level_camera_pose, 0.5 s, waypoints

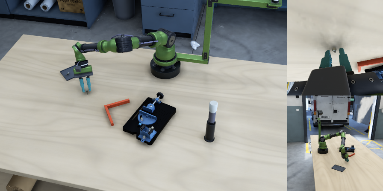R -370 1262 1357, 9 88 -46, 98 0 19, 23. Camera 1287, -4 70 71, 100 5 0
R408816589509588454598500519023

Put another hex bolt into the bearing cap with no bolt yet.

R407814595515545412599500517023
